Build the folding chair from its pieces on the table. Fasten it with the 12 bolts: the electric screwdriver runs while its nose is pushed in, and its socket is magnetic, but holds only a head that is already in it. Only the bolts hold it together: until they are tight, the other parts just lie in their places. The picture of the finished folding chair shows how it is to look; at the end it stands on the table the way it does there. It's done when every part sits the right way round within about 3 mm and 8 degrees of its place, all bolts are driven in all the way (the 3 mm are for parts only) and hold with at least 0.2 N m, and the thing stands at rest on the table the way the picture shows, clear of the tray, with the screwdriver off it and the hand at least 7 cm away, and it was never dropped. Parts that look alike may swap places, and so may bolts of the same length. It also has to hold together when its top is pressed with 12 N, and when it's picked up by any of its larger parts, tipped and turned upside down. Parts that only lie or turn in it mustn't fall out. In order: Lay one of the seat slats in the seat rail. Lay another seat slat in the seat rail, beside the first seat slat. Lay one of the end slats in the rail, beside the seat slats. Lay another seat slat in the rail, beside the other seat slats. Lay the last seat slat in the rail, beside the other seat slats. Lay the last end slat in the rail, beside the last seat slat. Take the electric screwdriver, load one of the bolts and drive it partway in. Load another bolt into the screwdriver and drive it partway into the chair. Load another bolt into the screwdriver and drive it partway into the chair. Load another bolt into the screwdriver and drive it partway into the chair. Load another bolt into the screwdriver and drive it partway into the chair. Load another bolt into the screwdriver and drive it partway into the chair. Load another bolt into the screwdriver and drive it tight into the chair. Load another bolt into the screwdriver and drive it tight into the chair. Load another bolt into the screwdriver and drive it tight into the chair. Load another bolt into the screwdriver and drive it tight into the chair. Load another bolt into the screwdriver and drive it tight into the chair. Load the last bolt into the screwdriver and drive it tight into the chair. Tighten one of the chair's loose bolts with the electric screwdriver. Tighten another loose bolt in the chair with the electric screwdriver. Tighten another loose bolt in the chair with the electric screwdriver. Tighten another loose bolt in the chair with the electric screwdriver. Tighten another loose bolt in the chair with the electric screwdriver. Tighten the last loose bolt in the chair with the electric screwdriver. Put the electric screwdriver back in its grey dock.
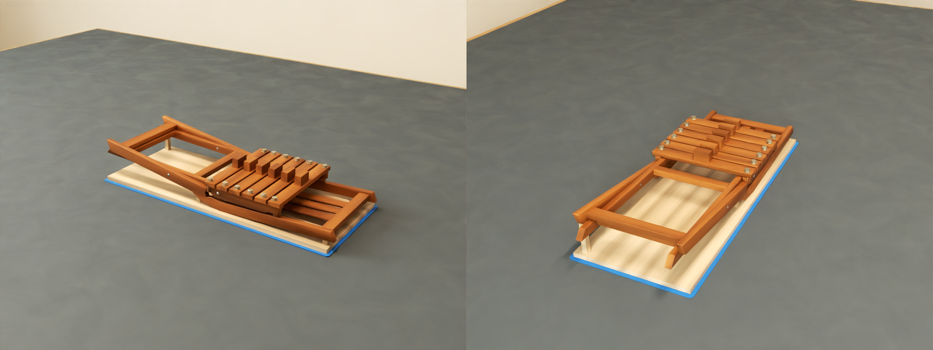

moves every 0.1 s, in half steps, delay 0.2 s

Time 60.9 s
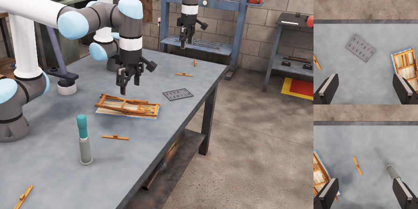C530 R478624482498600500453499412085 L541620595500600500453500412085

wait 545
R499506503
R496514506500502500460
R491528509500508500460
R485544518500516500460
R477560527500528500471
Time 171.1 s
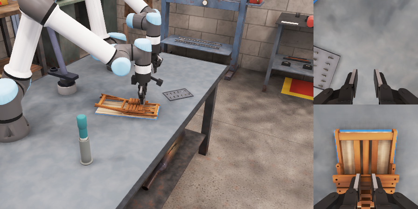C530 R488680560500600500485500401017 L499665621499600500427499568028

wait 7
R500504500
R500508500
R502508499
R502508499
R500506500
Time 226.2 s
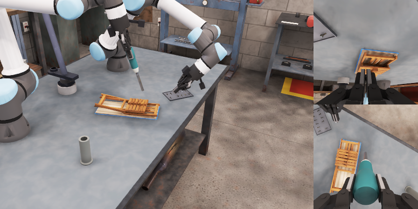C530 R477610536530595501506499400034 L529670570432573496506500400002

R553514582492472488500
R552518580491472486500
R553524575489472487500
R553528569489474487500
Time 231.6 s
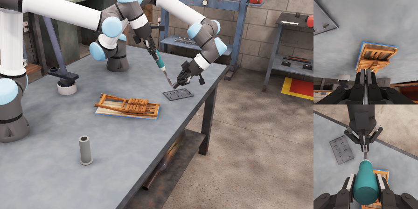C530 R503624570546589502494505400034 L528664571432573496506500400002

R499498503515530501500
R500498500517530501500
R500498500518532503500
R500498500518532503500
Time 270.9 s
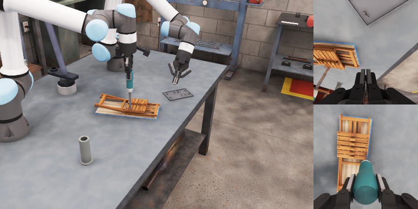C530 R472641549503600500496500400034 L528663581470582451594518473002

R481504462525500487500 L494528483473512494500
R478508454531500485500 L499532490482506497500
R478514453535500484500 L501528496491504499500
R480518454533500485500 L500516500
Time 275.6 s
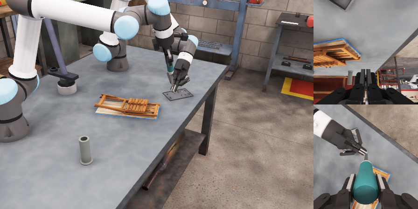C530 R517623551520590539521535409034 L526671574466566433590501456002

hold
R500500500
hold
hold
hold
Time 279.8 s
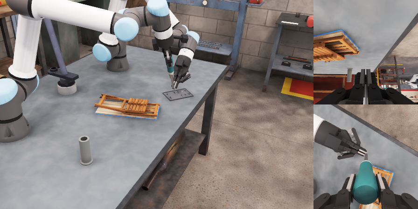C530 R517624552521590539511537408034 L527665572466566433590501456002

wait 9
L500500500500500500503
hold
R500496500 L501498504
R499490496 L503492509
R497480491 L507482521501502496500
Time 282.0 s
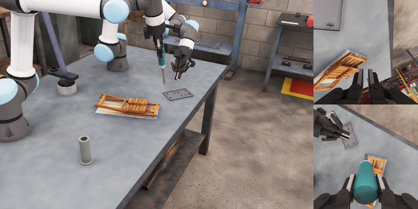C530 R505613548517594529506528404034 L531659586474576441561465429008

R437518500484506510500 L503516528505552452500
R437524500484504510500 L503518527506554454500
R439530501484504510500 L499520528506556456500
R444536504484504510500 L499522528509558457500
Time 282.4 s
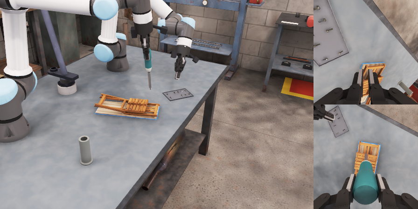C530 R491616548512598517501517401034 L532662593484585450512452413008

R449544504484504510500 L501522527509558459500
R461548504487504506500 L500524525511558463500
R476552504491504505500 L500528525513560464500
R486548503495502504500 L502530525515562463500
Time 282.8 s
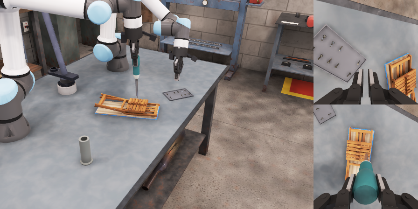C530 R479625548505600505497505400034 L532667599492592461460461417008

R494540500 L499534523516562465500
R499528498 L498538520515558470500
R502518499 L499544517517554475500
R500508500 L500548513515542480500
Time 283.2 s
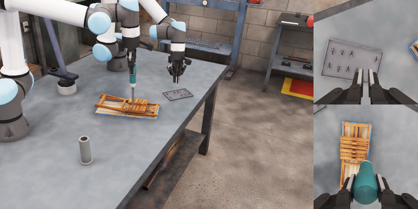C530 R476635549503600501496501400034 L532674605501596473418485444008

L500550506509524489500
L499542504504510494500
L501528502
L502514499
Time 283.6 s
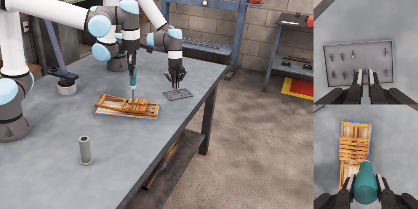C530 R476637549504600501496501400034 L532684607506598480406499467008

L500506500
L500502500
hold
hold
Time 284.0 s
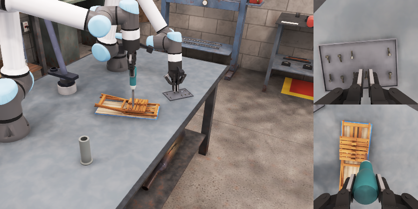C530 R476637548503600501496502400034 L532687607507598480405500468008

hold
hold
hold
hold
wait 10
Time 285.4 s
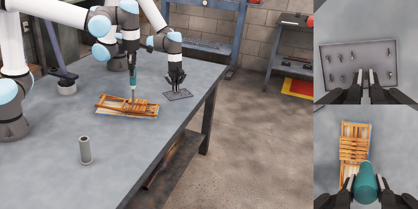C530 R476637548503600501496502400034 L533687607507598480405500468008

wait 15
L500506500
L500512500
L499514498
L499512498
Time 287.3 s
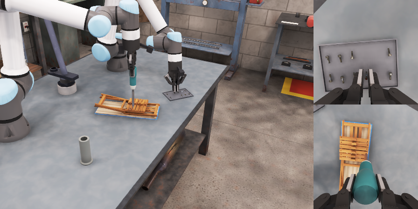C530 R476637548503600501496502400034 L533688607507598480405500468008

L499512498
L500510500
L500506500
hold
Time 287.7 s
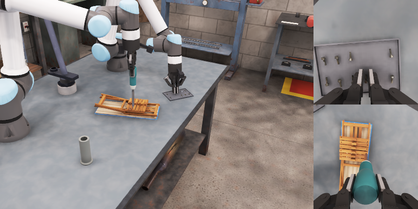C530 R476637548503600501496501400034 L532690607507598480405500467008

L500504500500500500495
hold
hold
hold
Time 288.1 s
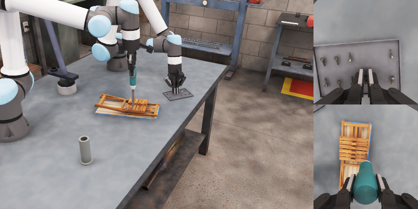C530 R476637548503600501496502400034 L532691607507598480405500468002

hold
hold
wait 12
R501502502
R503508501
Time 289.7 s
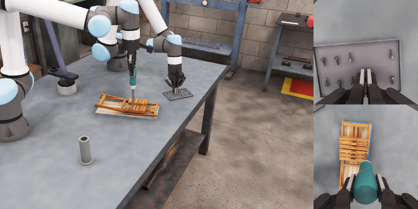C530 R476637548503600501496502400034 L532691607507598480405500467002

R502514499
hold
R500502500
hold
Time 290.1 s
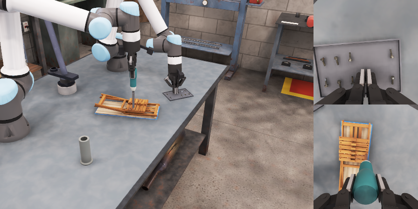C530 R477639549503600501496502400034 L532691607507598480405500467002

hold
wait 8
R499498498
hold
hold
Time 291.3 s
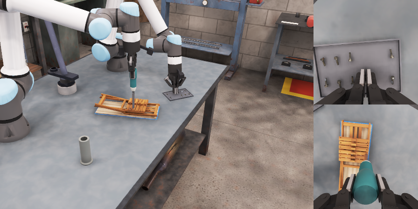C530 R477639549503600501496502400034 L533691607507598480405500467002

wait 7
R502500499
R502506499
R500508500
hold
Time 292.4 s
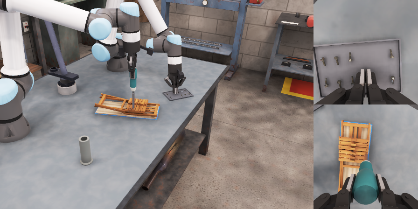C530 R477639548503600501496502400034 L533691607507598480405500467002

R500500500
hold
hold
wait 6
L500502500
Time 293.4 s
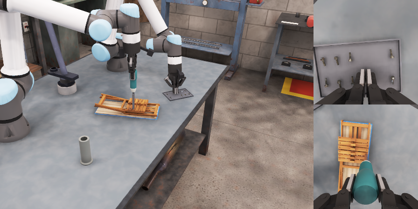C530 R477640548503600501496502400034 L533691607507598480405500467002

R500502500 L500496500
R498506501 L500486500
R498508501 L499472498501498502500
R500508500 L501460496499496504500
L501452489500488513500
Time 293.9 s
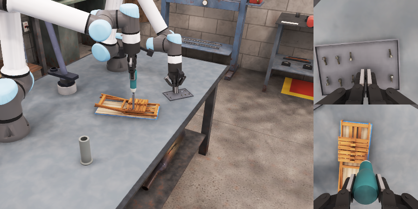C530 R477640548504600501496501400034 L532689607507598480405500467002

L500448481503476520500
R498508501 L501446472505468528500
L502450463507462534500
L500458456508458537500
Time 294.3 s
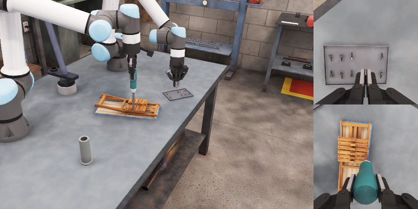C530 R477641548503600501496502400034 L532678604499598482411491455002

L496466451512458536500
L496468449514458535500
L496470449516458535500
L496474449518458536500
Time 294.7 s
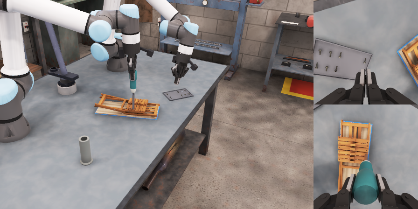C530 R477641548504600501496501400034 L532669594479597486434475429002

R500506500 L496480449520460535500
R500500500 L494484449525460536500
R496498499501500497500 L492490450527462535500
R480500498502500487500 L491498454528464533500
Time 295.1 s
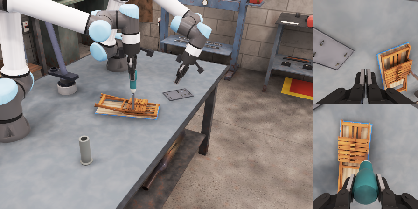C530 R477641548504600501496501400034 L531664583459590490466474409002

R466500499501500478500 L494506462527466531500
R455506498503500470500 L496516468526472527500
R449512498503500465500 L496526476522478520500
R444516498502500463500 L497532484513486515500
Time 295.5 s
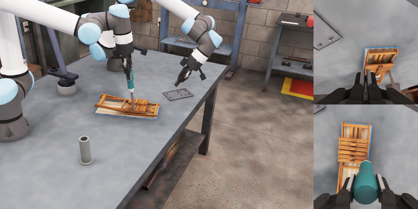C530 R471641548515599502496503400034 L529663573441580494496490401002

R449518498503500465500 L499530492507492508500
R456518496503500472500 L501522496
R467514496503500482500 L499512498
R482502497500500494500
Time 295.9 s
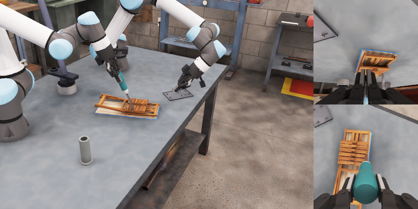C530 R460644547544590503497505400034 L529669570434575496506500400002

R495490497 L500502500
R503476497
R506470498
R502480499
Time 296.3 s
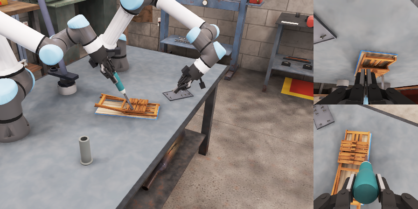C530 R457643547548587504497506400034 L529670570434575496506500400002

R500494500
hold
hold
hold
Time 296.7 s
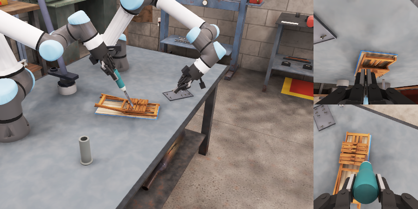C530 R457640546548588504497506400034 L529670570434575496506500400002

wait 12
R498494501
R494486502
R493468504502502499500
R496452508504504499500
R516442516504510499500
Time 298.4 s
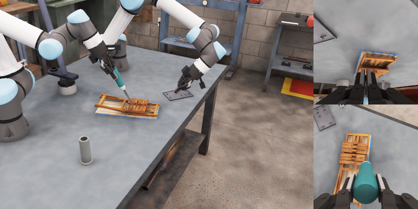C530 R457638547548588504497506400034 L529670570434575496506500400002

R541442528506516500500
R563446536508516499500
R577452540509516497500
R584460542509516497500
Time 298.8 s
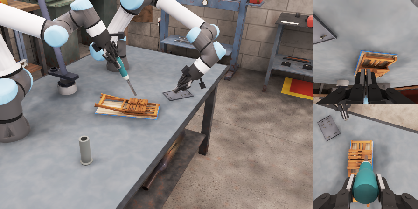C530 R462626551549587503488510401034 L529670570434575496506500400002

R587464540509516497500
R589472538509516497500
R586482537509516497500
R581498534508516497500
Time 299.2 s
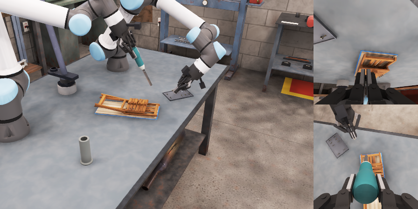C530 R481618560549587502475516404034 L529670570434575496506500400002

R572512526508514497500
R557524519507508496500
R540532512503504497500
R525528504501502497500
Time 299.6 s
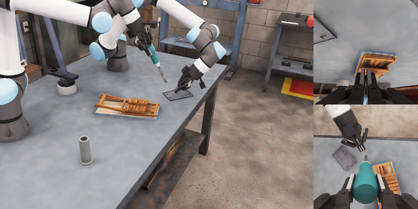C530 R498618567550587501465521409034 L529670570434575496506500400002

R513520500
R504510501
R502504499
hold
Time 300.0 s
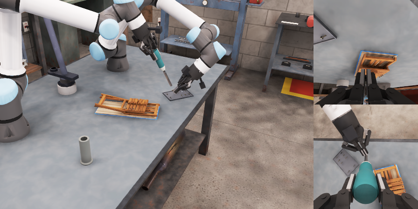C530 R503624568551586501464522409034 L529670570435575496506500400002

hold
hold
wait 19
L497488499
L492470496
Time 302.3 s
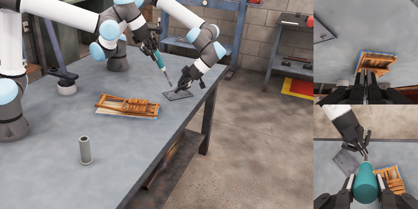C530 R503624568551586501464522409034 L529670570434575496506500400002

L492462494
L497476497
hold
hold
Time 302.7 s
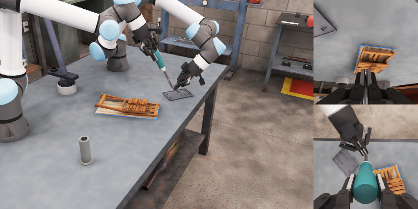C530 R503624568551586501464522409034 L528665569435576496506500400002

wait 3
R500500500498496501500
R500500500494488500500
R500500500491484499500
R500500500491482499500 L500498500
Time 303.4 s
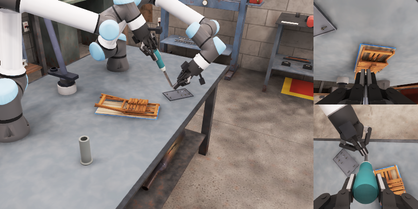C530 R503624568551586501465522409034 L528665569435576496506500400002

hold
R502498499501502502500
R502500499504506501500
R500500500502504499500
